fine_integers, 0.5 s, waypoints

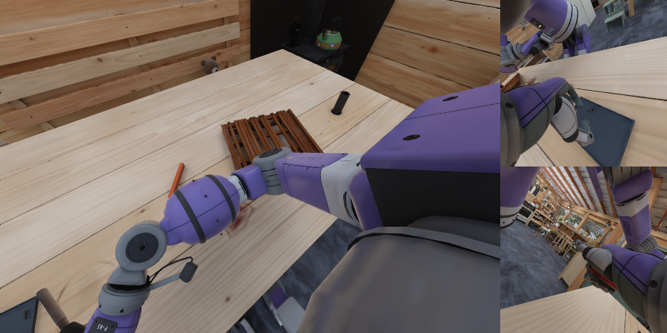R 174 202 92, -37 46 -81, -53 61 59, 0, tips 67 94 80, 21 33 69, 5 34 69, -11 32 66. L 400 428 41, 2 3 -100, 68 73 3, 17, tips 17 -24 107, 17 -67 108, 6 -44 74, -10 -40 66. Base. Head -38 55. Camera 159 -45 487, 46 -36 -82, -62 -79 0
17439,20162,9150,9677,-26413,-8658,0,6737,9381,7952,2138,3290,6861,481,3358,6923,-1122,3249,6559,40018,42827,4136,11529,29157,499,1676,1666,-2366,10664,1717,-6723,10795,605,-4361,7395,-1032,-3994,6635,0,0,0,-6640,9533

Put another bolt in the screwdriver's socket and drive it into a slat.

17487,20126,9213,9715,-26465,-8628,0,6355,9624,7937,2145,3312,6403,560,3686,6156,-1132,3609,5945,38577,40663,4145,11636,29445,-857,0,1849,-4069,10057,2095,-4624,9878,606,-4358,7092,-1032,-3994,6335,-13,0,0,-6632,9531
